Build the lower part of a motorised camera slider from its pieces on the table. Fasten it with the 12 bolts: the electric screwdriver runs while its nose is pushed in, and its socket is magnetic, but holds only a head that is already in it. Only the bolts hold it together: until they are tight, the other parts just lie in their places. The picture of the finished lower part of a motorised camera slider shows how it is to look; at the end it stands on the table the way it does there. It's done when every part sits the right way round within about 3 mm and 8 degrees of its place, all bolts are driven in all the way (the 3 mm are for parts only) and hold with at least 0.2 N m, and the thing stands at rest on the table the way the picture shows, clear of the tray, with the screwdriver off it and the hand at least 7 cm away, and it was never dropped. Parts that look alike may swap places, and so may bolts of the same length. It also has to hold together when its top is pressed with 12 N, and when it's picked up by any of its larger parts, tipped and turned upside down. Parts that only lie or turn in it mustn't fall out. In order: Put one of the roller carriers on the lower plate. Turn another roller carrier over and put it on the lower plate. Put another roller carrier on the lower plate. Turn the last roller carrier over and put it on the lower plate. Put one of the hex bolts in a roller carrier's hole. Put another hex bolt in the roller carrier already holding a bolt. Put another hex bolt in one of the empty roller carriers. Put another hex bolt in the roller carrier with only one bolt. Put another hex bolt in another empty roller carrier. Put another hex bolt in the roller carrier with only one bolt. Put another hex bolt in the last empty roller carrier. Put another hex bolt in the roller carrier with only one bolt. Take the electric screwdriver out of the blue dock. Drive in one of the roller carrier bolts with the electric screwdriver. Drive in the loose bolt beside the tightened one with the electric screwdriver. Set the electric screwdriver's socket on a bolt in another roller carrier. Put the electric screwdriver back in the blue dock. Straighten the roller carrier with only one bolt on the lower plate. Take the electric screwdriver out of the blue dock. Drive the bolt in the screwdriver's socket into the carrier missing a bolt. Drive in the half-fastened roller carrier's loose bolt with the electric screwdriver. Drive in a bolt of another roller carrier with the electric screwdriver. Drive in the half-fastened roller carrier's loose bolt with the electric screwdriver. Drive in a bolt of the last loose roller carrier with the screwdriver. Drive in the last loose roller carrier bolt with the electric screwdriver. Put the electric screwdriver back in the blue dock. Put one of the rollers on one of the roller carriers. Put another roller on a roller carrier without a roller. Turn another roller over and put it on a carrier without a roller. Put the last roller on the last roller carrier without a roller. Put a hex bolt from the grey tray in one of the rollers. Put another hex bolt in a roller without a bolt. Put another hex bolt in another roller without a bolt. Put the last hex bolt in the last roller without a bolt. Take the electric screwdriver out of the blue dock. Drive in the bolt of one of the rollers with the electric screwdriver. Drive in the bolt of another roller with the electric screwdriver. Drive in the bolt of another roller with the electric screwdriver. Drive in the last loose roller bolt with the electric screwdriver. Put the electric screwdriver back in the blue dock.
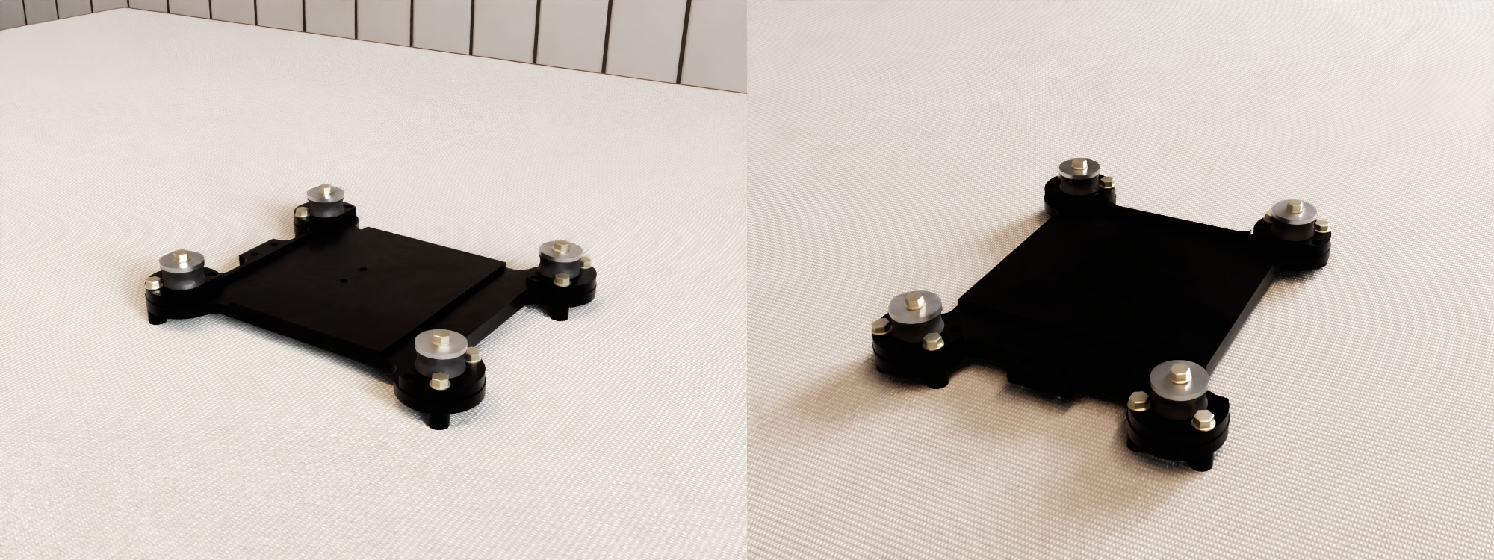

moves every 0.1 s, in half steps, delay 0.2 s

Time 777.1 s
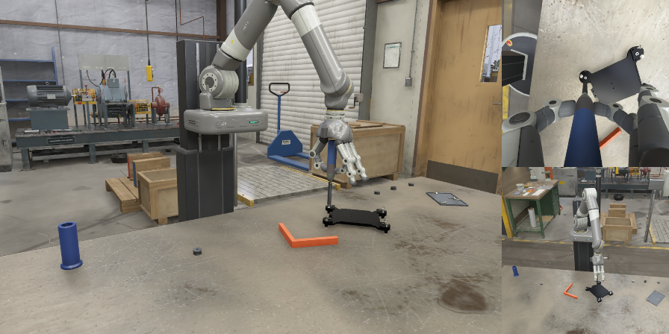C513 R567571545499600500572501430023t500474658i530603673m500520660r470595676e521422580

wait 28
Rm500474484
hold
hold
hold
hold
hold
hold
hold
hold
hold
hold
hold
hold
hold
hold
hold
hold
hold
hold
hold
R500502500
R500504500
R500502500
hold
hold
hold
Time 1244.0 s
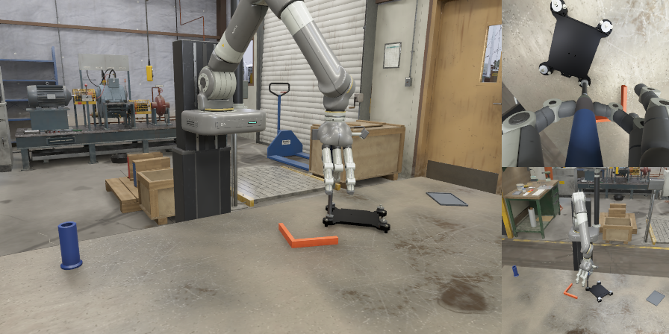C513 R561570518500600500502500400022t500474657i530594676m500520660r470594676e510427559

R500506500
hold
R500506500
hold
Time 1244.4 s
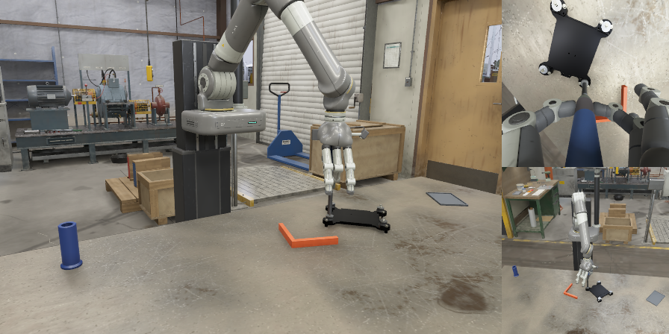C513 R561570518500600500502500400022t500474657i530594676m500520660r470594676e510427559

R500506500
R500508500
hold
hold
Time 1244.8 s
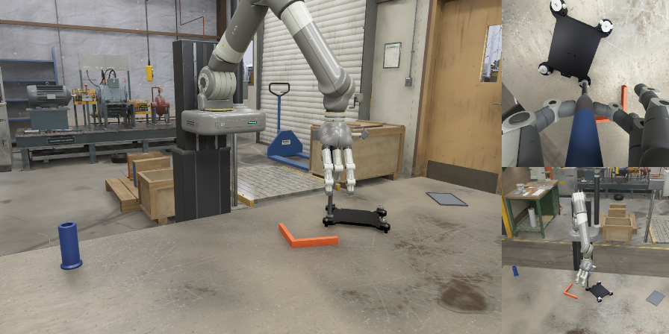C513 R561571518500600500502500400022t500474657i530594676m500520660r470594676e510427559

hold
hold
hold
hold
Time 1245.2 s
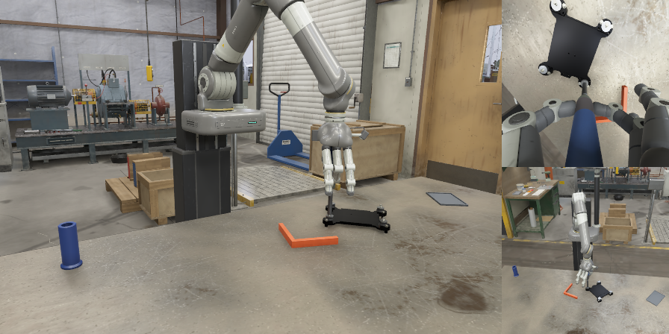C513 R561571518500600500502500400022t500474657i530594676m500520660r470594676e510427559

hold
R500510500m500475486
R500516500
R500516500
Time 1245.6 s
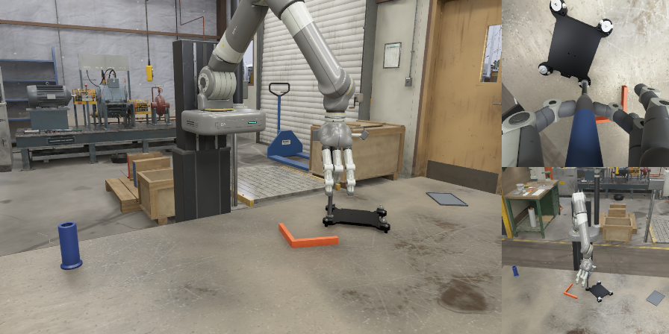C513 R561571518500600500502500400022t500474657i530594676m500520660r470594676e510427559

R498516501m500476487
R498518501
Rt500515493m500475486
R500520500
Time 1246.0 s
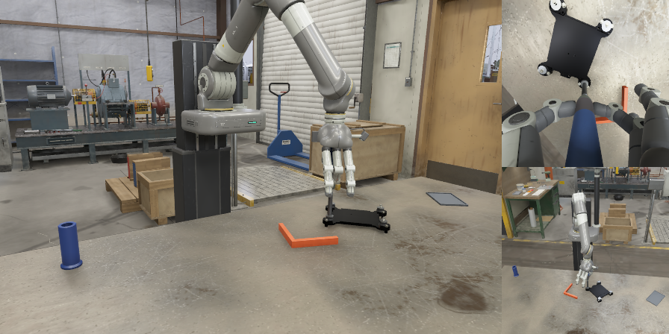C513 R561572518500600500502500400022t500474657i530594676m500520659r470594676e511428559

hold
hold
R498520501
hold
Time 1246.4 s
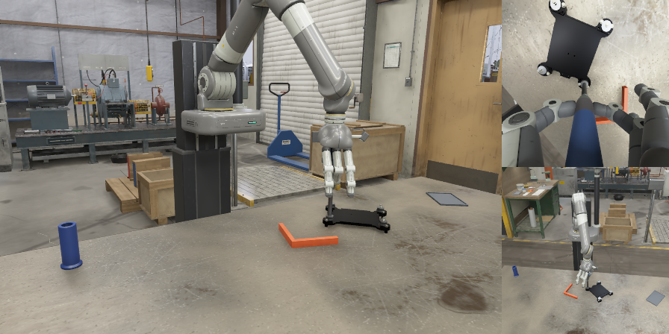C513 R561572517500600500502500400022t500474657i530594676m500520659r470594676e511428559

hold
R498520501
hold
hold
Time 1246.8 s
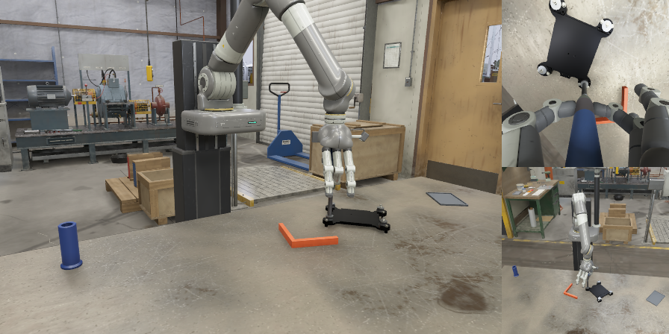C513 R561572518500600500503500400022t500474657i530594676m500520659r470594676e511428559

R498520501500500500500
hold
R498522501
hold
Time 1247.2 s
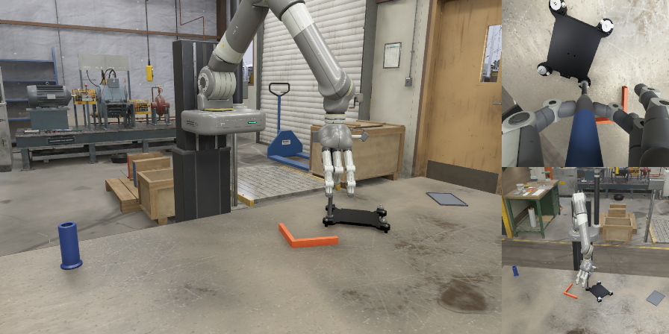C513 R561572518500600499503499400022t500474657i530594676m500520659r470594676e511428559

hold
hold
hold
hold
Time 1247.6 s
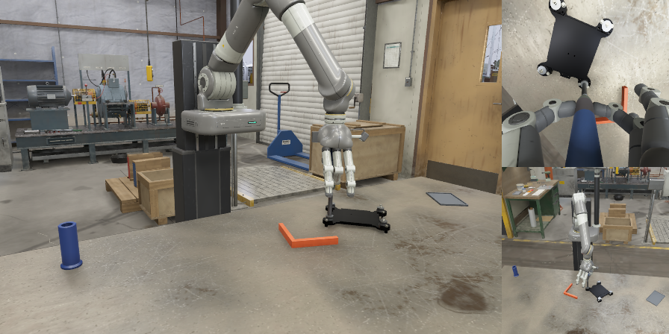C513 R561572518500600499503499400022t500474657i530594676m500520659r470594676e511428559

hold
hold
hold
hold
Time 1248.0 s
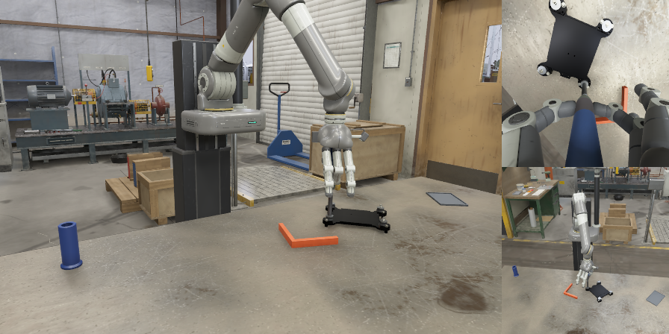C513 R561572518500600499503499400022t500474657i530594676m500520659r470594676e511428559

hold
hold
hold
hold
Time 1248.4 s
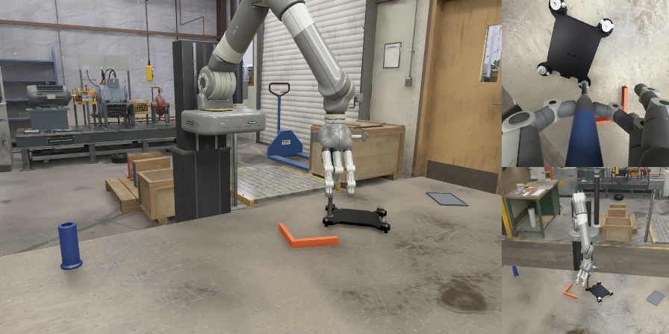C513 R561572518500600499503499400022t500474657i530594676m500520659r470594676e511428559

hold
hold
hold
hold
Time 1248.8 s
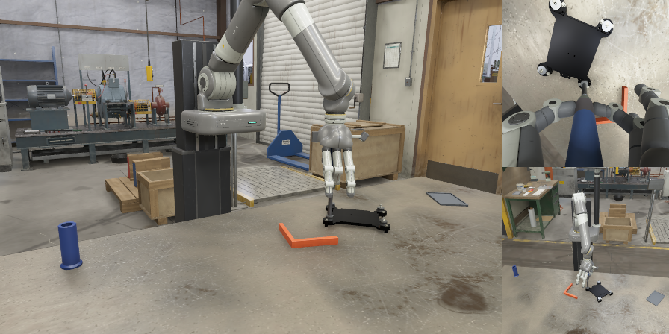C513 R561572518500600499503499400022t500474657i530594676m500520659r470594676e511428559

hold
hold
hold
hold
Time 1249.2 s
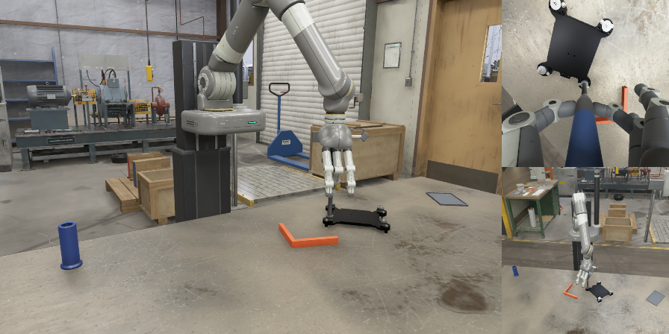C513 R561572518500600499503499400022t500474657i530594676m500520659r470594676e511428559

hold
hold
hold
hold
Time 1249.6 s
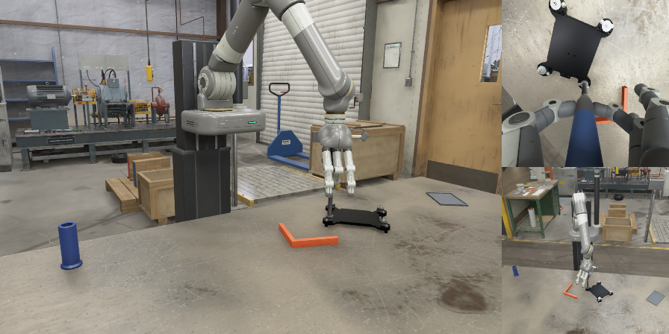C513 R561572518500600499503499400022t500474657i530594676m500520659r470594676e511428559

R501520502
R508518504496500508500
R518516509493500516500
R525514511490500522500
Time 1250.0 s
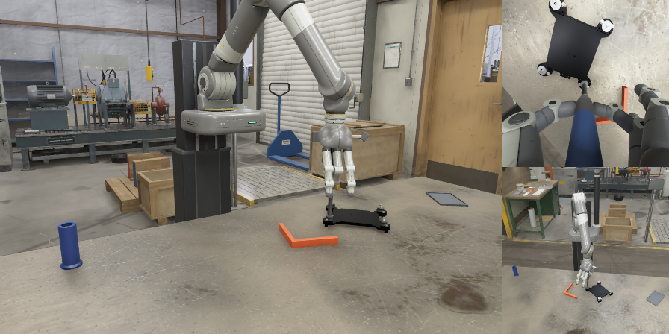C513 R561572518499600499502499400022t500474657i530594676m500520659r470594676e511428559

R526512512489500525500
R527512511489500525500
R527512511488500523500
R527514514488500523500
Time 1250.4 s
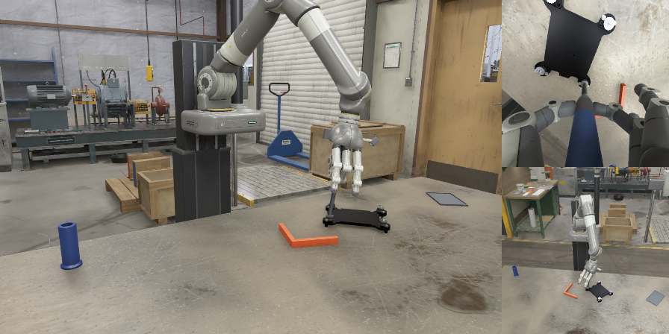C513 R566572520480598491503492400022t500474657i530594676m500520659r470594676e525433567

R529514512489498525500
R527512511491498523500
R523508509491500521500
R515500508493500511500
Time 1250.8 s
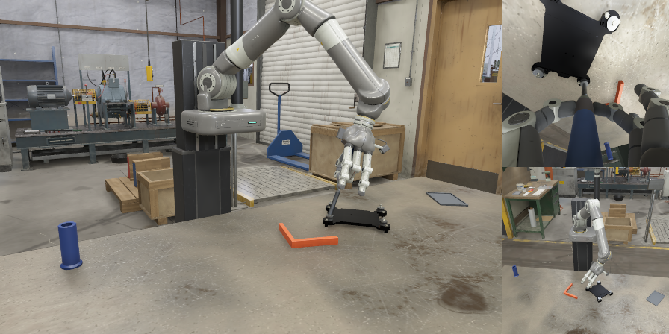C513 R571573522463592484506485401022t500474657i530594676m500520660r470594676e537441573

R505494503497500503500
R500488500500500500500
R499486498
R500492500
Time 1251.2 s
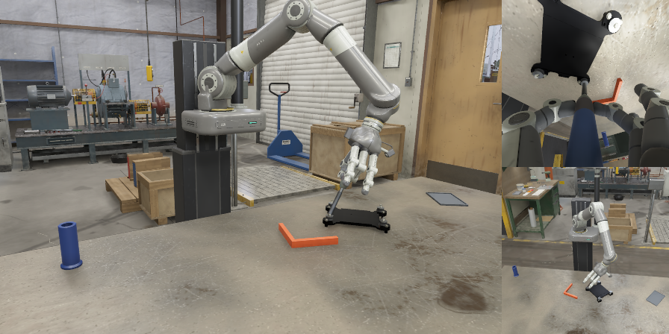C513 R573572523458589482507483402023t500474657i530594676m500520660r470594676e541444575

hold
hold
hold
hold
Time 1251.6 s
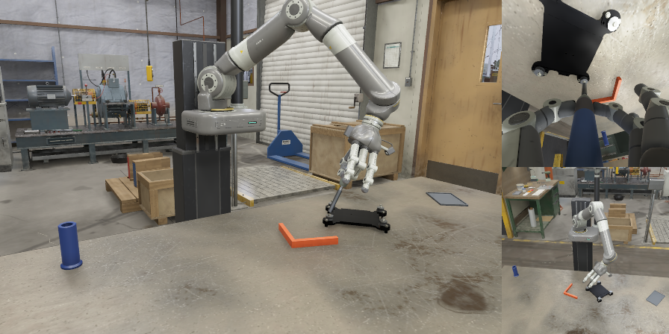C513 R573571523458589482507483402023t500474657i530594676m500520660r470594676e540443575

hold
R500498500
hold
hold
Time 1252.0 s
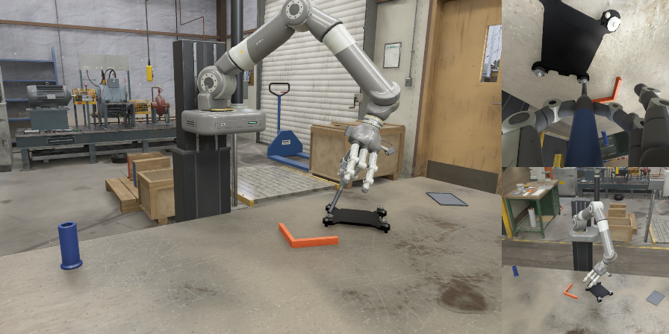C513 R573571523458589482507483402023t500474657i530594676m500520660r470594676e540443575

hold
hold
hold
hold
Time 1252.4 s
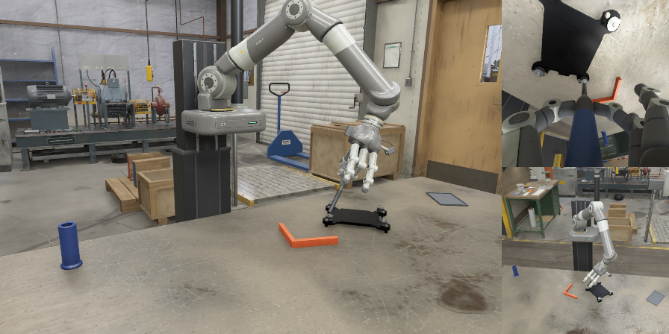C513 R573571523458589482507483402023t500474657i530594676m500520660r470594676e540443575

hold
hold
hold
hold
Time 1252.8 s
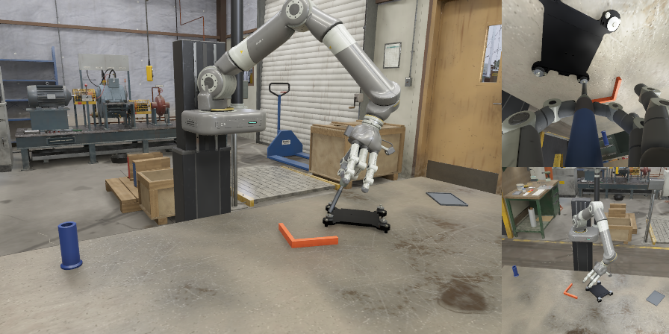C513 R573571523458589482507483402023t500474657i530594676m500520660r470594676e540443575

Rm500475485
hold
hold
hold
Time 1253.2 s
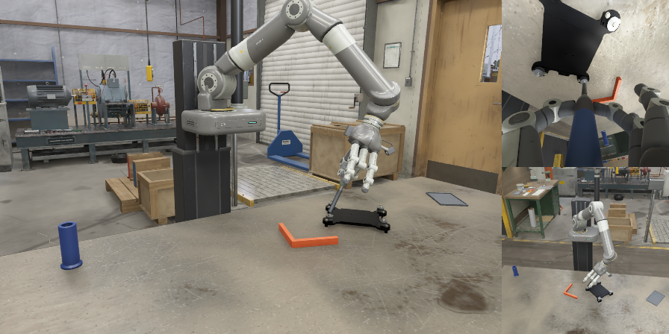C513 R573571523458589482507483402023t500474657i530594676m500520660r470594676e540443575

hold
hold
hold
hold
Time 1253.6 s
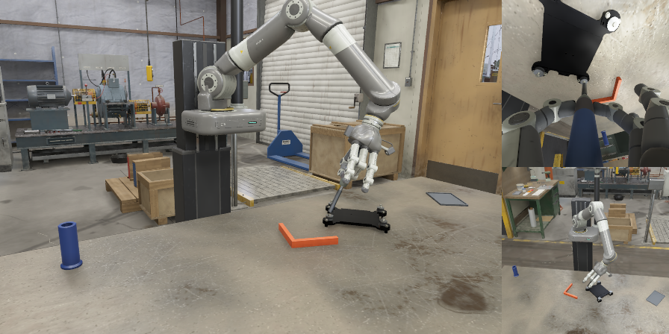C513 R573571523458589482507483402023t500474657i530594676m500520660r470594676e540443575

hold
hold
hold
hold
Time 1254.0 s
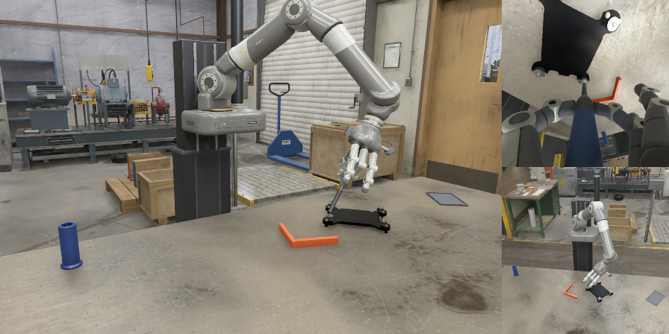C513 R573571523458589482507483402023t500474657i530594676m500520660r470594676e540443575

hold
hold
hold
hold
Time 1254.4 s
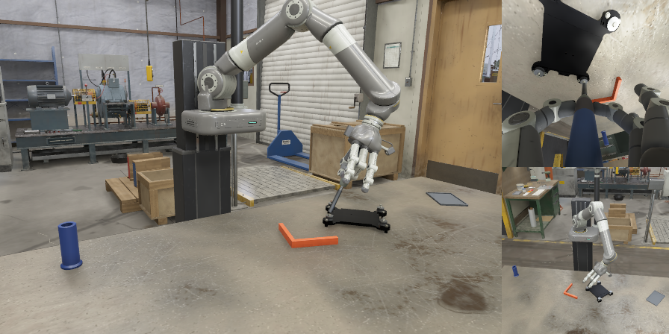C513 R573571523458589482507483402023t500474657i530594676m500520660r470594676e540443575

hold
hold
hold
hold
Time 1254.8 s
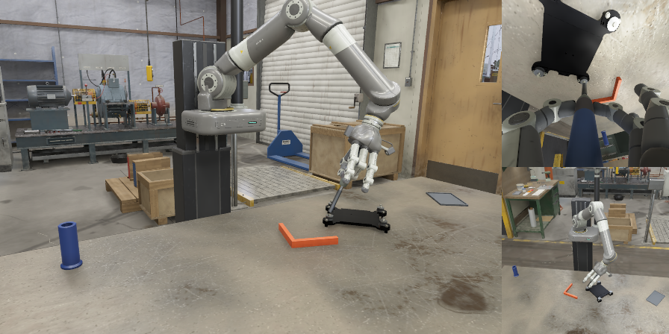C513 R573571523458589482507483402023t500474657i530594676m500520660r470594676e540443575

hold
hold
hold
hold
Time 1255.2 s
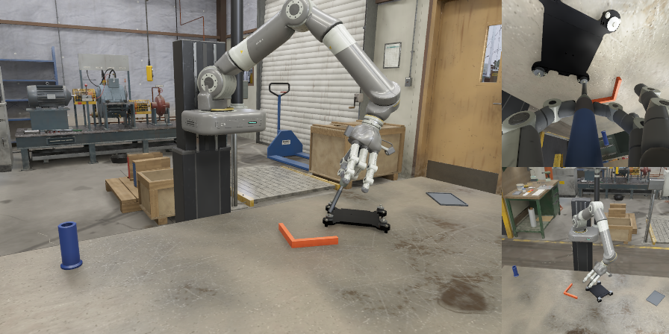C513 R573571523458589482507483402023t500474657i530594676m500520660r470594676e540443575

hold
hold
hold
hold
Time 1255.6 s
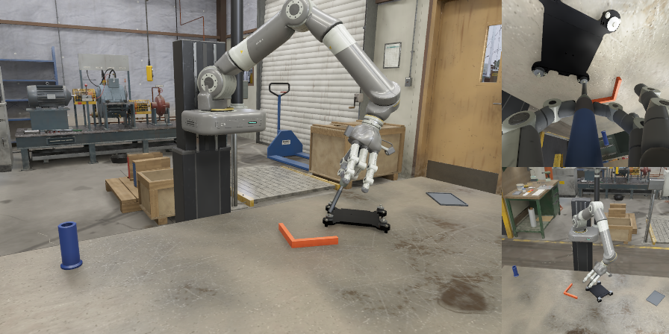C513 R573571523458589482507483402023t500474657i530594676m500520660r470594676e540443575

hold
hold
hold
hold
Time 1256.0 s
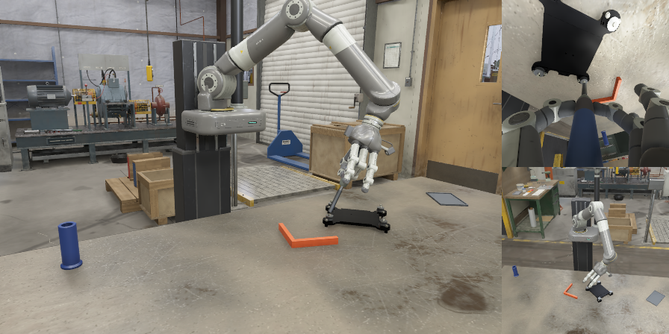C513 R573571523458589482507483402023t500474657i530594676m500520660r470594676e540443575

hold
hold
hold
hold
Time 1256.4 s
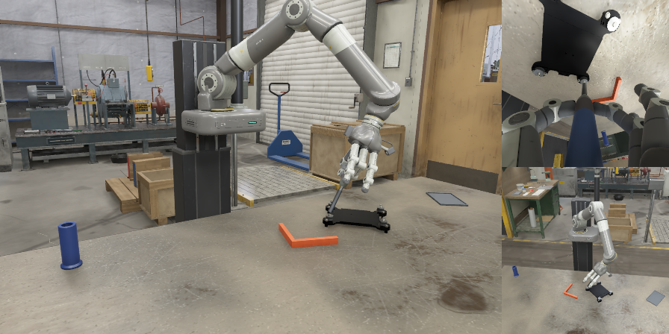C513 R573571523458589482507483402023t500474657i530594676m500520660r470594676e540443575

hold
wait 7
R497494500500500497500
R490482495504500489500
R482468497509500479500
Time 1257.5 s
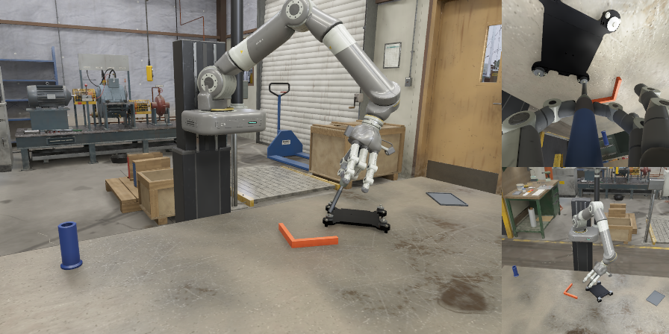C513 R573571523458589482507483402023t500474657i530594676m500520660r470594676e540443575

R473458515514498470500
R474456540516498466500
R483470570515498469500
R492488583514496473500
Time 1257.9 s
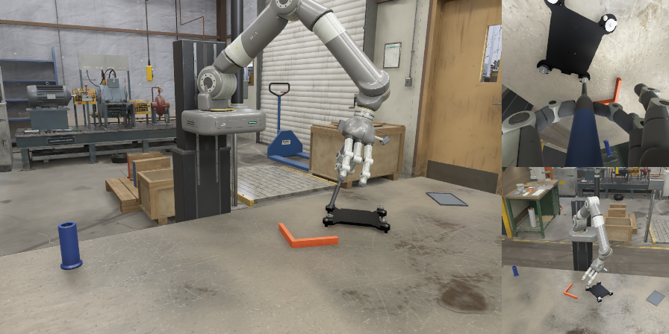C513 R570566524472595487505488401023t500474657i530594676m500520660r470594676e529432574

R495502580512496477500
R494508568510498481500
R495508546507500486500
R498506525505500493500
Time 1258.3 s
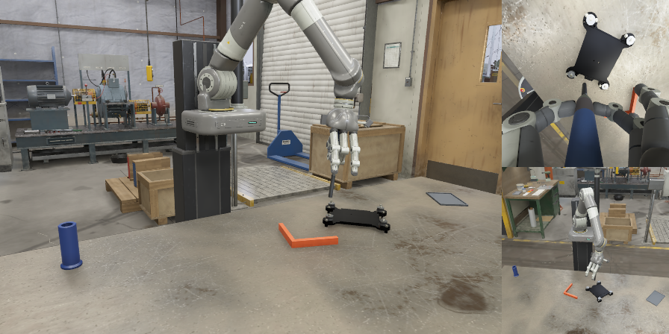C513 R568563542495600496507497400022t500474657i530594676m500520660r470594676e513419577

R499502511503500497500
hold
hold
hold
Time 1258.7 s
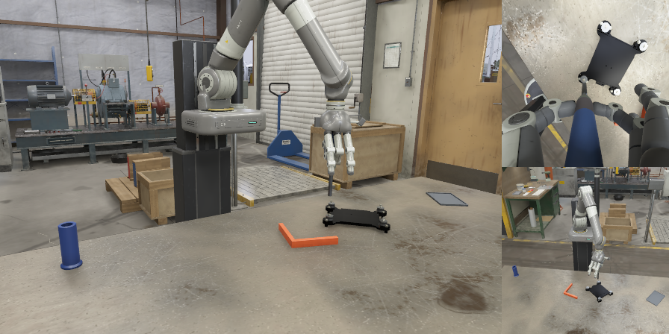C513 R567564547500600499507499400023t500474657i530594676m500520660r470594676e512418578

hold
hold
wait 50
R504506499502500499500
R508512501500500497500
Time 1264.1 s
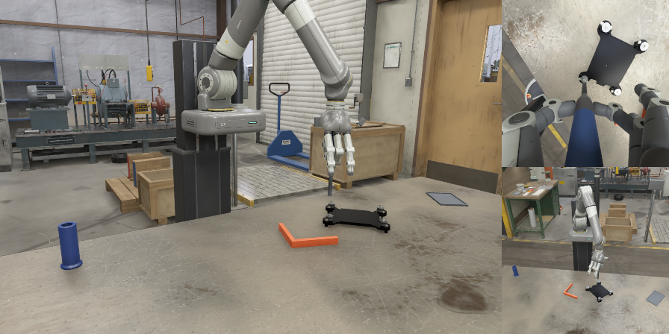C513 R567564547500600499507499400023t500474657i530594676m500520660r470594676e512418578

R508514501500500497500
R503510500
hold
hold
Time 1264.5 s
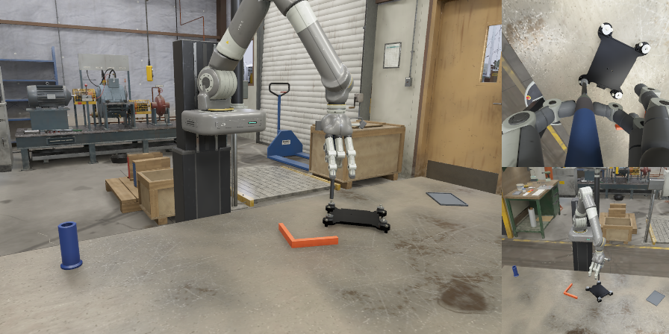C513 R569567547501600500507499400023t500474657i530594676m500520660r470594676e514420576

hold
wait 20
R500498503
hold
hold
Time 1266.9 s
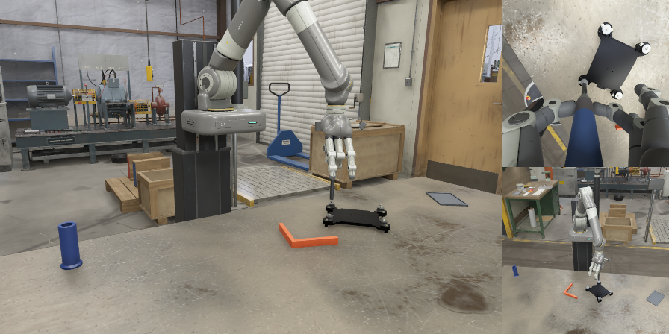C513 R569567547501600499507499400023t500474657i530594676m500520660r470594676e514420576

hold
hold
hold
hold
hold
hold
hold
hold
hold
hold
hold
hold
hold
hold
hold
hold
hold
hold
hold
hold
hold
hold
hold
hold
hold
R499498498
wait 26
R500500500
R498504501
R498506501
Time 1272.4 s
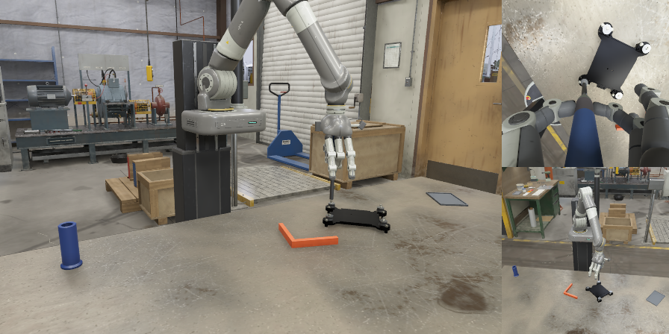C513 R569567547501600499507499400023t500474657i530594676m500520660r470594676e514420576

R500502500
hold
hold
hold
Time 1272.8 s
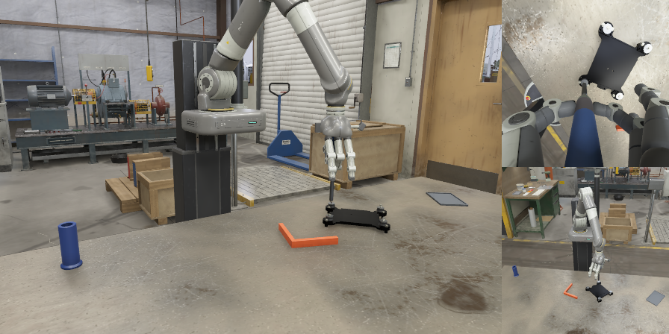C513 R568568548501600499507499400023t500474657i530594676m500520660r470594676e514420576

hold
hold
hold
R503498500
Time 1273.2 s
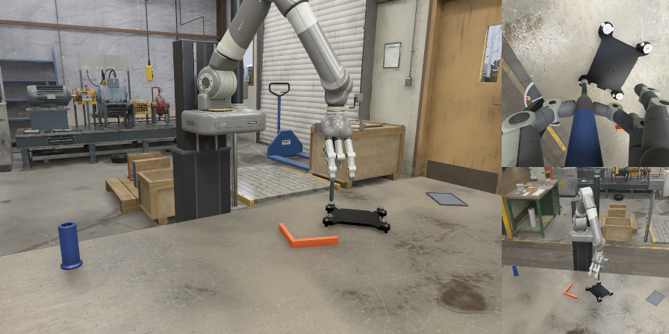C513 R569568548501600499507499400023t500474657i530594676m500520660r470594676e514420576

R503500500
R503500500
hold
R503500500
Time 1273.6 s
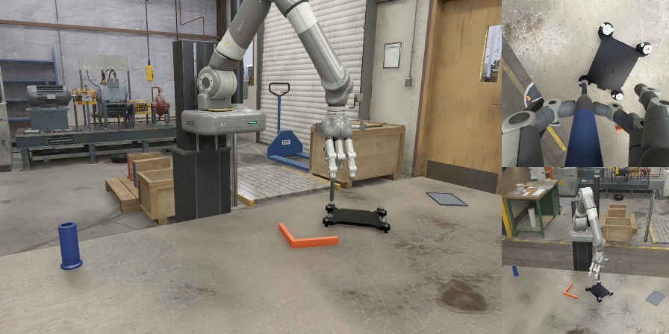C513 R569568548501600499507499400023t500474657i530594676m500520660r470594676e514421576

hold
hold
R499500498
hold
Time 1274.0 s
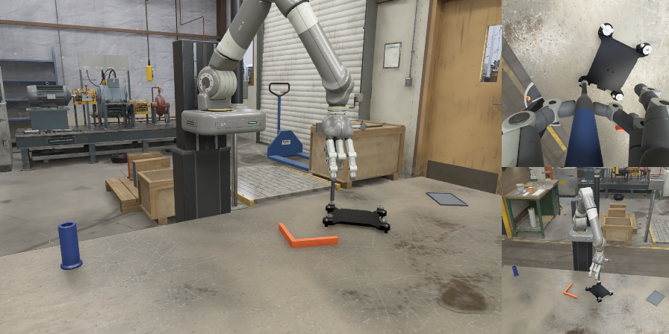C513 R569568548501600499507499400023t500474657i530594676m500520660r470594676e515421576

hold
hold
hold
hold
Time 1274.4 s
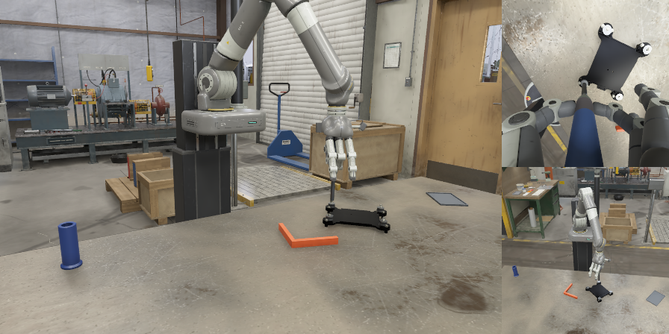C513 R569568547501600500507499400023t500474657i530594676m500520660r470594676e515421576

hold
hold
hold
hold
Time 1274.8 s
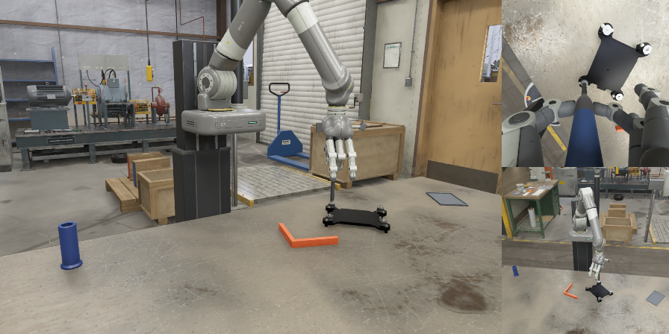C513 R569568547501600500507499400023t500474657i530594676m500520660r470594676e515421576

hold
hold
hold
hold
